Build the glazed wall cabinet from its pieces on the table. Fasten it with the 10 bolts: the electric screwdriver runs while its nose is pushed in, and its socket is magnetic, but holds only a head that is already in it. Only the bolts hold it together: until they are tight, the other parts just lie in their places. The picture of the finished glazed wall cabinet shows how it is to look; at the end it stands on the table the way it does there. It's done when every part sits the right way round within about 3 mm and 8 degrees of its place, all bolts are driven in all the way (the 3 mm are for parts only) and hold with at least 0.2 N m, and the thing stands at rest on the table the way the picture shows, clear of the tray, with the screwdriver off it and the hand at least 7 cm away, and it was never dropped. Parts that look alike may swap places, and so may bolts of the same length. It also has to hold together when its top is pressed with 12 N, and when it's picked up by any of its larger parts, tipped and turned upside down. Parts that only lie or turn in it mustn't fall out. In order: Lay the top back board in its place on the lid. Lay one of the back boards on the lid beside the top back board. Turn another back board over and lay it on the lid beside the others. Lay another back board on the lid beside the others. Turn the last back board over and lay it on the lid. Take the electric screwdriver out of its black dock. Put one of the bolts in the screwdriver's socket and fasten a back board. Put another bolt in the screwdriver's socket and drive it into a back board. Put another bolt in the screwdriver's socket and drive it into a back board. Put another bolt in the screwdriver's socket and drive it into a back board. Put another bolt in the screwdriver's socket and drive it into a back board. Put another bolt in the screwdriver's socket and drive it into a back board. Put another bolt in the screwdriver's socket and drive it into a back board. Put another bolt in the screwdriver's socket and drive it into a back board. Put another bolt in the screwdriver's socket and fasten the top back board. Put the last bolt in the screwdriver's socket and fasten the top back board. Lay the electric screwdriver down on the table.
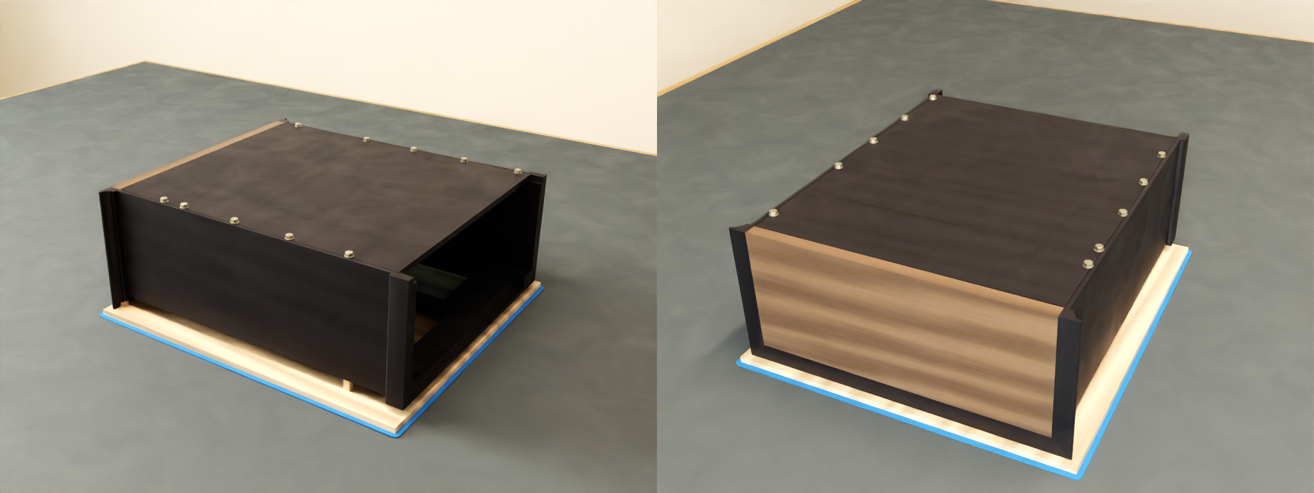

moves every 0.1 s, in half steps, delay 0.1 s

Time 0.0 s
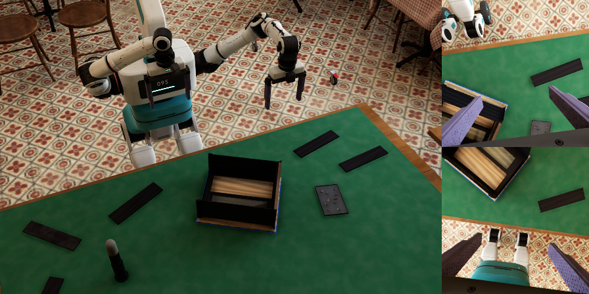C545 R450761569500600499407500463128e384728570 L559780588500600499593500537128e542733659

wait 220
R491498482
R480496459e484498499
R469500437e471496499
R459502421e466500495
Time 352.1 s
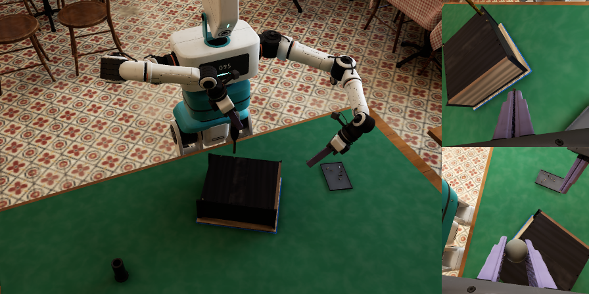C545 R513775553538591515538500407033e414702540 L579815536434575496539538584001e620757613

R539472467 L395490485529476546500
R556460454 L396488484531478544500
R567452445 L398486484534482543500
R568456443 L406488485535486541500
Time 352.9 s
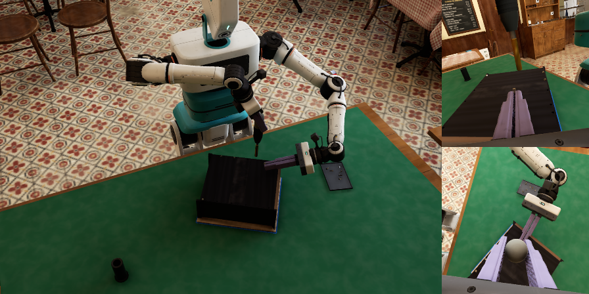C545 R535761535538591516538501407033e436702536 L537810530403524497498503600001e610775605

R510506489
L500500500500500500500
hold
R500498500
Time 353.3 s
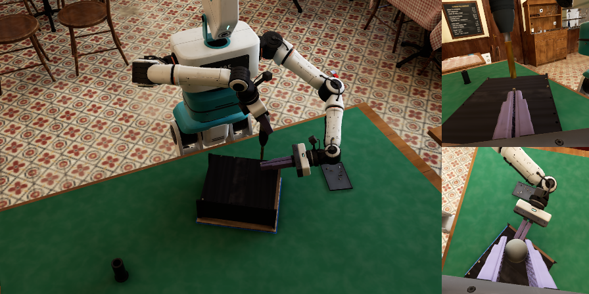C545 R539761532538591515538500407033e439703536 L535809530402521497497500600001e609776604

hold
hold
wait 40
R500506500
R499516497
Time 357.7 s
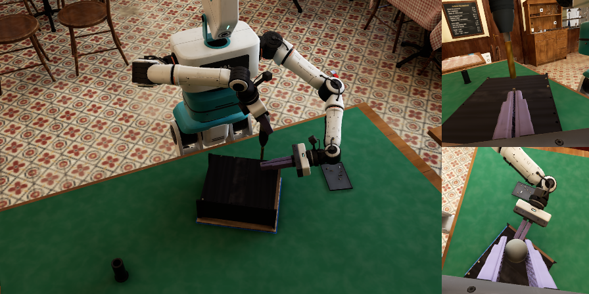C545 R539761532538591515538500407033e439703536 L535809530402521497497500600001e609776604

R499518497
R499514497
R500512500
R500508500
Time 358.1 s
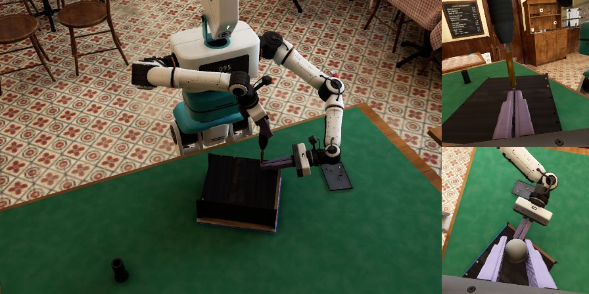C545 R539765531538591515537500407033e439704535 L535809530402521497497500600001e609776604

R500506500
R498504499
R498502499
R498502499
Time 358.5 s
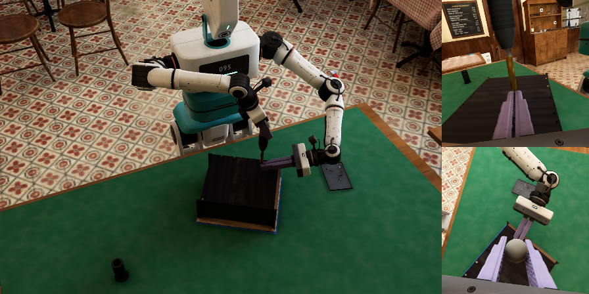C545 R539767531538591515538500407033e439705534 L535809530402521497497500600001e609776604

R498504499
R500506500
R500508500
R500510500 L500494500499500502500
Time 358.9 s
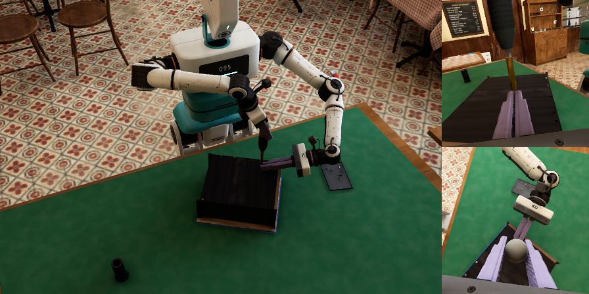C545 R538768531538591515538500407033e439706534 L535810530402522497497500600001e609776604

R498510499 L499494502500500506500
R498510499 L497494501499500508500
L497494501499500515500e492510497
L497494501497500520500
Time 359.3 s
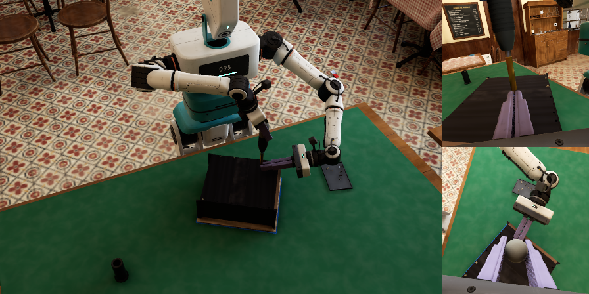C545 R538769531539591516538500407033e438706534 L535810530402518496496500600001e609777604

L497496501499500521500
L497498501501500517500
L497496501498500512500
R498504499
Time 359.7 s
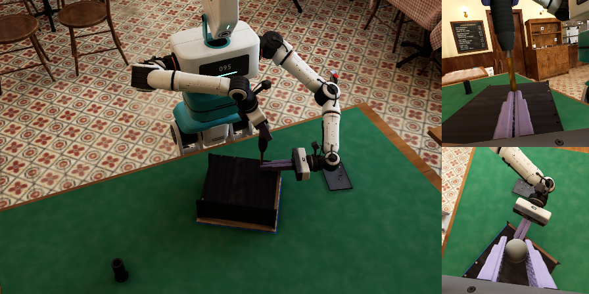C545 R538769531539591516537500407033e439706534 L534810530400505496496500600001e606781603

R500498500
R500494500
R500496500
hold
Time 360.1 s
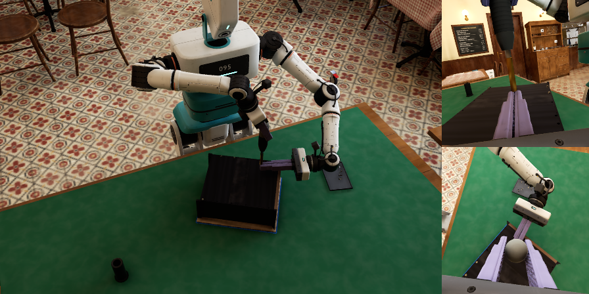C545 R538768531538591516537500407033e439706534 L534809530400504496496501600001e606782603

hold
hold
hold
hold
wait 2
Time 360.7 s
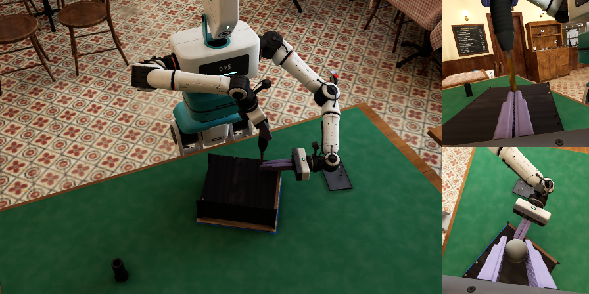C545 R538768531538591516538500407033e439706534 L534809530400504496496500600001e606782604

hold
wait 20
L499502502500500500514
L499502502500500500512
hold
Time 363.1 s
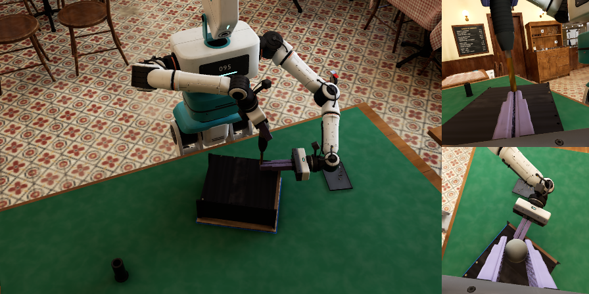C545 R538768531538591516538500407033e439706534 L534809530400504496496500600001e606782604

hold
hold
hold
L503498499
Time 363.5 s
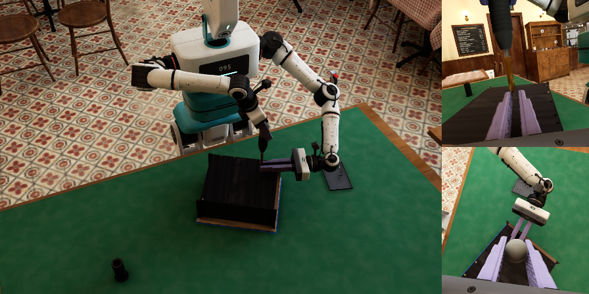C545 R538768531538591515538500407033e439705534 L534810531400504496496500600013e606782604

L504498499
R500496500 L515496501
R500492500 L529496501
R498480499 L542498506503500492500
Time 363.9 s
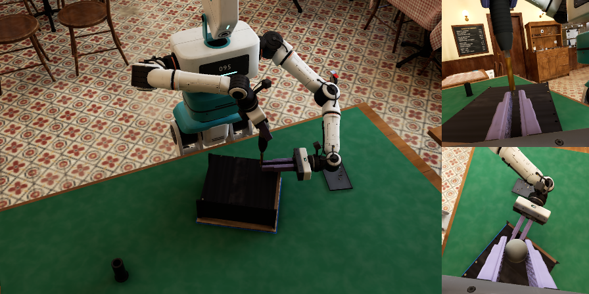C545 R538768531538591515538500407033e439705534 L536809531400504496496500600013e606782604

R496464499 L551502517506500481500
R487458494 L564508528508500471500
R477468486 L579514540511498461500
R463486471 L591514542514498454500
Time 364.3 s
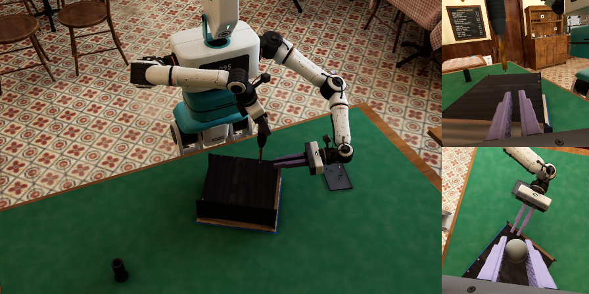C545 R536761530538591515538500407033e438704535 L550810535402521496495496600013e612776608

R448504459 L600512540515496450500e541430541
R436520453 L604512542515496450500
R429526448 L607512545512494451500
R428526446 L609512546512494451500
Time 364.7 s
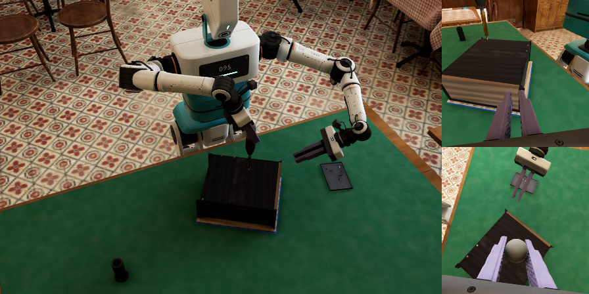C545 R524763520539591515538500407033e429707534 L572813545417556497488488599013e621762619

R426524443e450522498 L609514546512492451500
R426522443 L608512543510492451500
R426522443 L605512544510492451500
R435522448 L600516542509490450500e508468539
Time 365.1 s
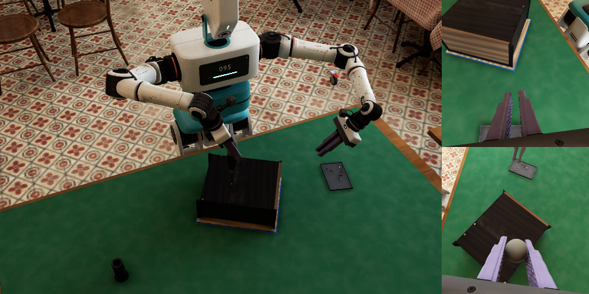C545 R508769508539591515538500407033e417712533 L597816555443582498477487596013e625753629

R447516457 L594524540508490452500
R463516471 L590540535505490453500
R480520483 L587562530505488453500
R492516491 L574574523504490457500
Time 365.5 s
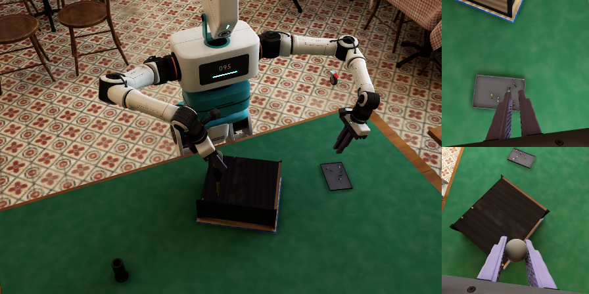C545 R498774499538591515538500407033e411717533 L618823563477597499464493593013e626748637

R497506497 L556574517502492463500
R500500500 L534566512502494475500
L514558509499498489500
L504542506
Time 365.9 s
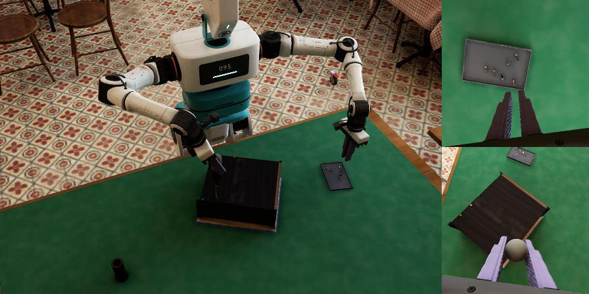C545 R497775499538591515537500407033e410718532 L628839566500600500458500591013e626751639

L501520503
L498504499500500500500
hold
hold
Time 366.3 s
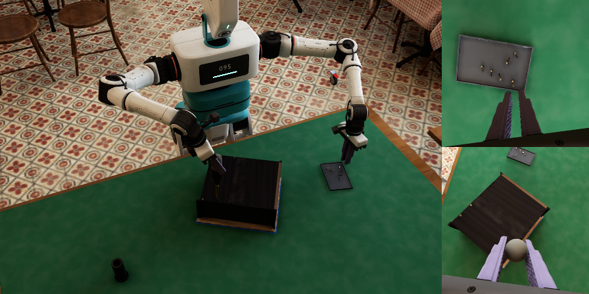C545 R497775499538591515538500407033e410718532 L629843567501600500458500591013e626752639

L500498500
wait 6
R498500499 L498502499
R496508499 L487506494
R496514499 L479510488
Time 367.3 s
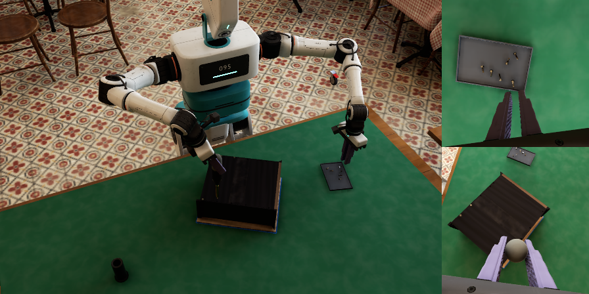C545 R497776499538591515538500407033e410718532 L628843567501600500458500591013e626752638

R498514499 L476512490
R500508500 L480512491
R500504500 L484510492
R500502500 L487508494500502500500
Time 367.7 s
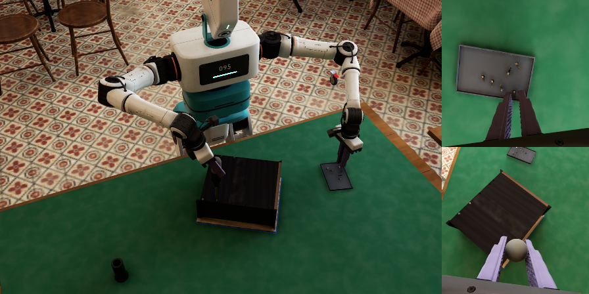C545 R497779499538591515538500407033e410719532 L624845565501600500458500591013e626754636

R500502500 L493508496
R502502501 L498510499
R500502500 L500510500e499496496
R500502500 L500508500
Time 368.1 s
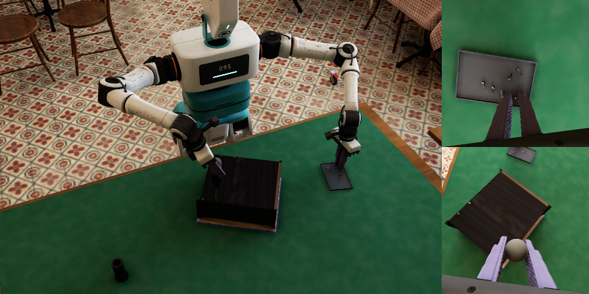C545 R497780498538591515537500407033e410720532 L622847564501600500459500591013e626754634

R500504500 L500504500
R499504502 L502504501
L502504501
L500504500
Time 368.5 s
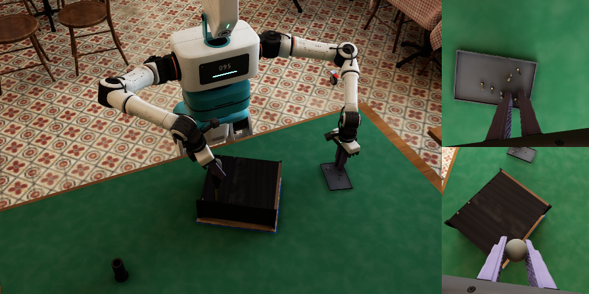C545 R497781499538591515538500407033e410720532 L622849564501600500459500591013e625754633

R500498500
L500502500500500500486
hold
hold
hold
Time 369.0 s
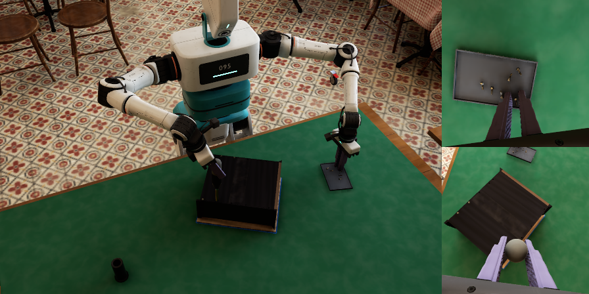C545 R497781499538591515538500407033e410720532 L622849564501600500459500591006e625754633

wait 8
L498498499
R501502498 L497486497500498500500
R499506497 L496476494500492500500
R497508501 L495480490500478500500
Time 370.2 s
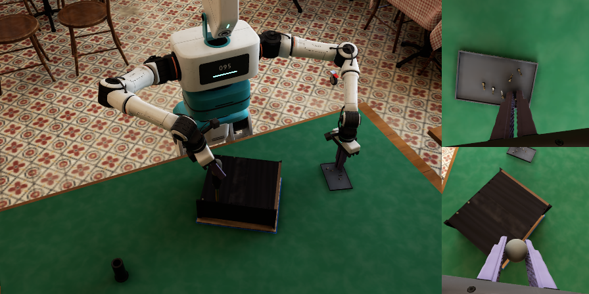C545 R497781498538591515538500407033e410720532 L622847563501600500458500591006e625754633

R497512501 L491492484500462500500
R498512499 L485500476500446500500
R499512497 L481502468500438500500
R501512496 L478500465500434500500
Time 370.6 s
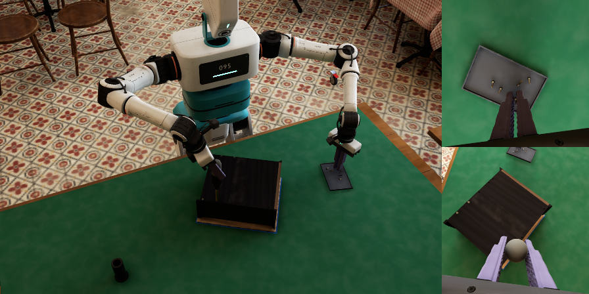C545 R497782498539591515538500407033e409720532 L619845559500600500430500572006e625754630

L476500466500432500500
R502510501 L480502466500432500500e491500463
R501508504 L484502467500438500500
R496508501 L490500473500450500500
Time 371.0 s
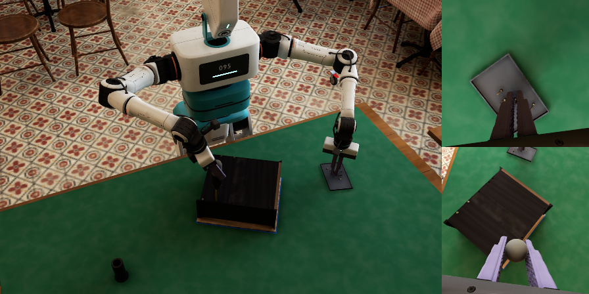C545 R497782499538591516538500407033e410720531 L614846551500600500404500528006e623755623

R494510498 L492506485500466500500
R498510493 L496516492498482499500
R502512494 L497522495
R504512499
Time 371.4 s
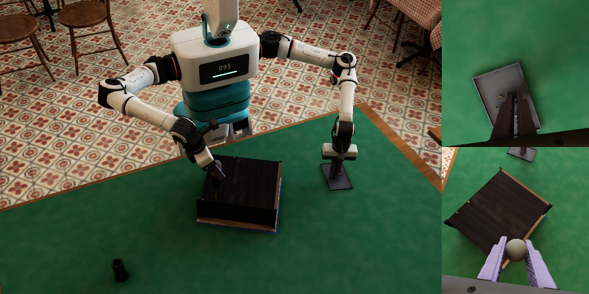C545 R497782498538591516538500407033e410721531 L612848548500600500400500506006e622756619

R504512501 L501504498500500500514
L500500500502500501508
R498510499
hold
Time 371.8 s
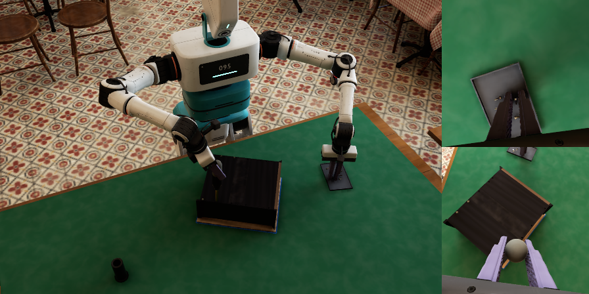C545 R497783498538591515538500407033e410720531 L612849548500600501400500506020e622757618

R498512499
hold
L501498498
L502486501
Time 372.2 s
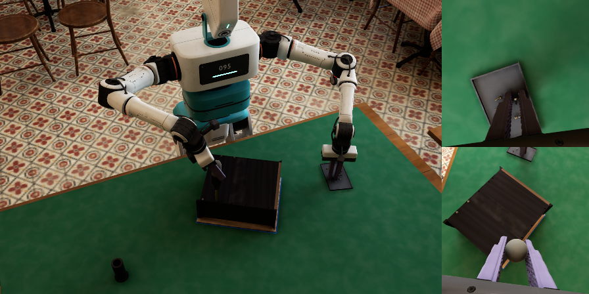C545 R497783498538591515538500407033e410721531 L612849548500600501400500506014e622757618

R500512500 L502476507
L503478516503502499500
L502482524504504499496
L501484528504504499500
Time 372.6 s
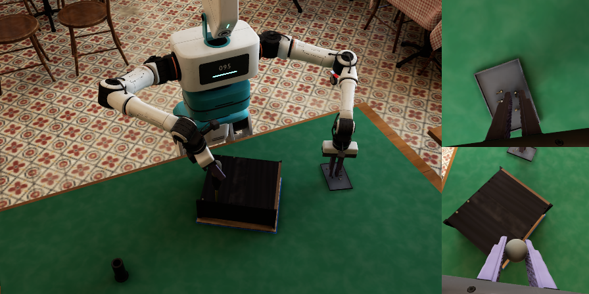C545 R497783499538591515538500407033e410721531 L613844551501600501400501508014e622755620

L502486526504502499500
L502492513502502501506
L501498504502500501500
R498512499 L500502500
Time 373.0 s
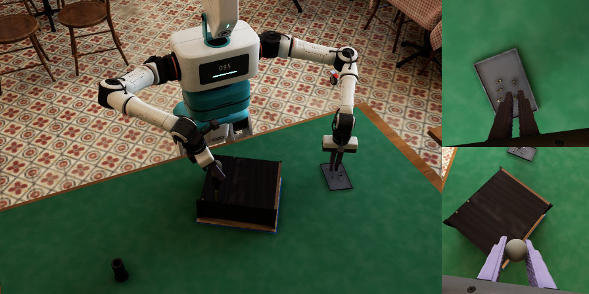C545 R497783499538591515538500407033e410721531 L613842555501600503400501509010e624753624

hold
hold
hold
hold
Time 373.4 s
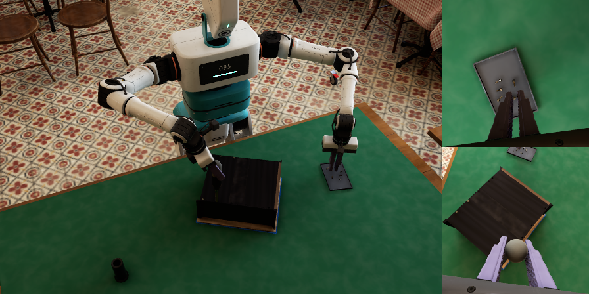C545 R497783498538591515538500407033e409721531 L613842555501600504400500509010e624753624

R498512499
hold
hold
hold
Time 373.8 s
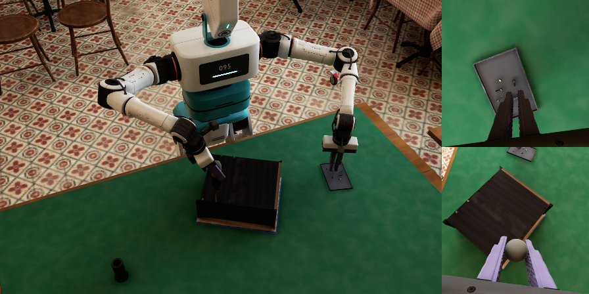C545 R497783498539591515538500407033e409721531 L613842555501600504400500509010e624753624

hold
hold
R500508500
R501504498
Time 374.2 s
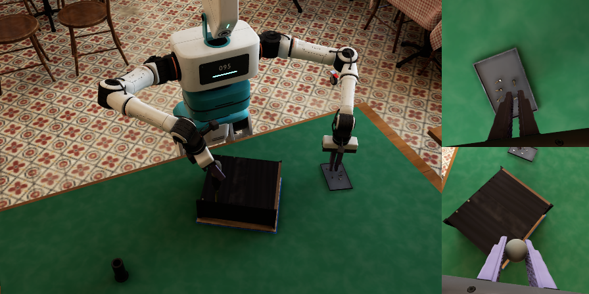C545 R496783499538591516539499408033e409721531 L613842555501600504400500509010e624753624

R501500498
hold
R500504500
R500504500
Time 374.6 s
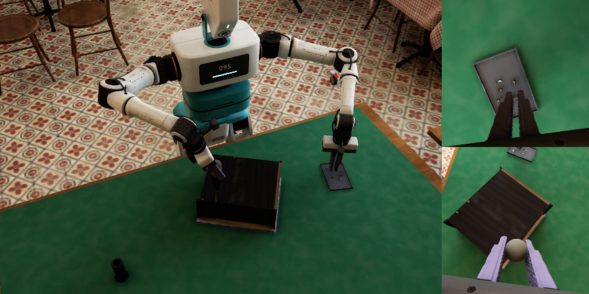C545 R497783498538591516538500407033e410721531 L613842555501600504400500509010e624753624

hold
hold
hold
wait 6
R501498498 L499508496
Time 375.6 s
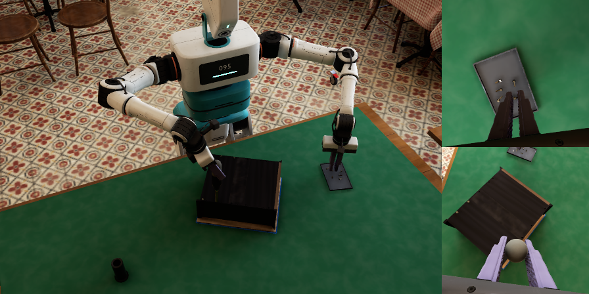C545 R497782499538591515538500407033e410721532 L613842555501600504400500509010e624753624

R501490498 L499516491
R503476499 L499520489
R502464501 L499518491
R499466502 L497516495
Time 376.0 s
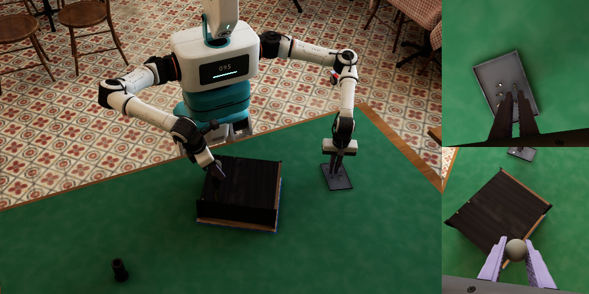C545 R497781498538591516538500407033e410720532 L613845553501600504400500509010e623755622

R498476499 L498512499
R501486498 L500508500
R500494500 L500508500
L500508500
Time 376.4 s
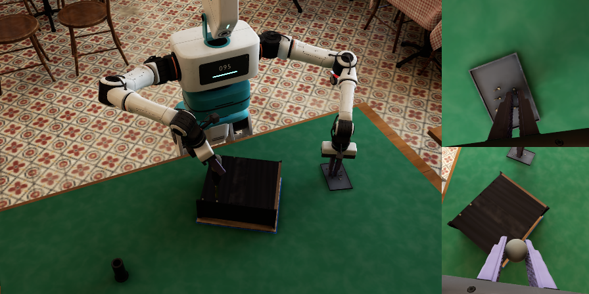C545 R497775498538591515538500407033e410718532 L613847553501600504400500509010e622756621

L500506500
R500498500 L500506500
L501506498
L501506498500500500490
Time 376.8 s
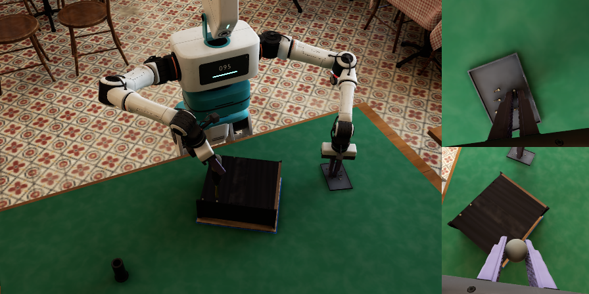C545 R497775498538591515538500407033e410718532 L613849553501600504400500509010e622756620

hold
hold
hold
hold
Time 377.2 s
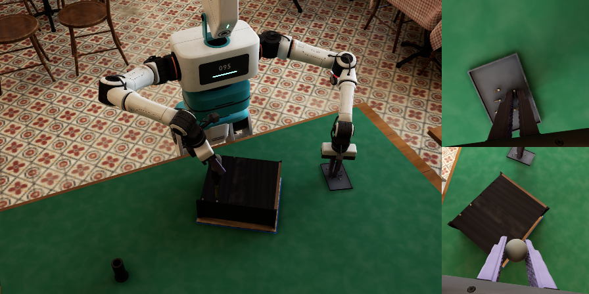C545 R497775498538591515538500407033e410718532 L613849553501600504400500509003e622757620

L501506503
hold
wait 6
L499490502
L499464504499502502500
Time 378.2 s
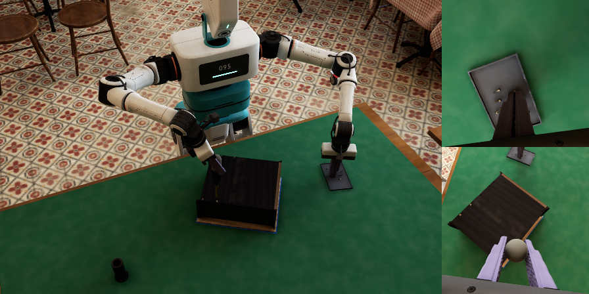C545 R497775498538591515538500407033e410718532 L613849552501600504400500509001e622757620

L489434501498512512500
L473420497497528527500
L458416492495538539500
L450412485492542544500
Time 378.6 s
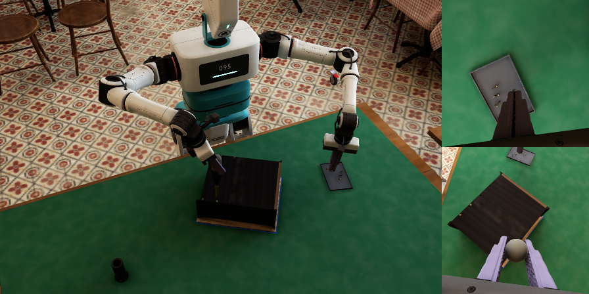C545 R497775498538591515538500407033e410718532 L610837553491600503402491520001e624753624

L441418482487544544500e498488493
L431432481483542545500
R508496507 L420450479479540544500
R523492520 L412466479474538544500
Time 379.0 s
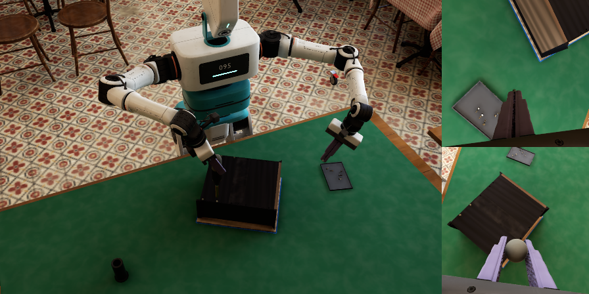C545 R497775498538591515538500407033e410718532 L597819549460591501422465551001e623751623

R543482534 L405478476473536543500
R558472547 L401488475471534543500
R568466555 L398492472466532543500
R567466557e542470508 L395494468462528544500e484546473
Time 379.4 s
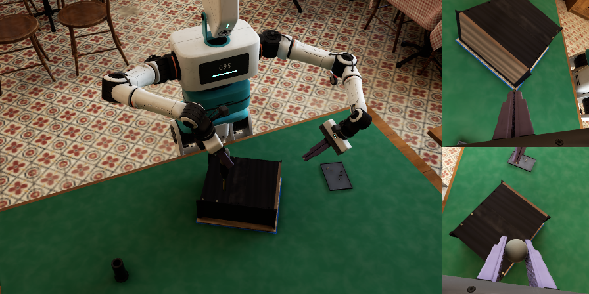C545 R506772505538591515537500407033e415715532 L576813544432574500454457578001e621758618

R565466558501500498500 L395492468460524543500
R567468559 L396486471459522541500
R569466559 L404482472459518539500
R571466558 L414484473460514537500
